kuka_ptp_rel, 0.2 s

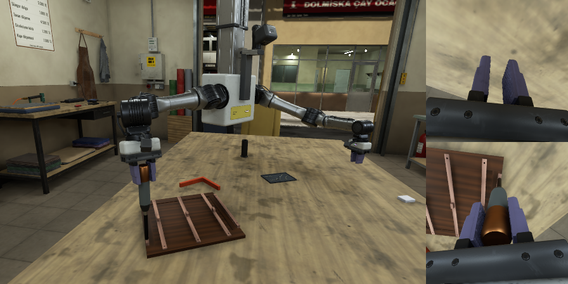R joints 128 97 -120 63 86 -84 161, 322 -821 973, 19 -5 -98, -25 -97 0, 30. L joints 66 25 -64 60 64 -93 86, 663 227 844, 0 0 -100, -83 55 0, 20. Torso joints 287. Base. Camera 854 -1177 1235, -62 75 -25, 77 64 2

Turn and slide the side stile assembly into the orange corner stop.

R: PTP_REL {A1 -0.34, A2 0.09, A3 -0.46, A4 -0.01, A5 0.38, A6 0.70, A7 -0.06}
R: GRIP(0.2)
L: PTP_REL {A1 -0.02, A2 0.08, A3 0.00, A4 0.07, A5 0.00, A6 -0.02, A7 -0.01}
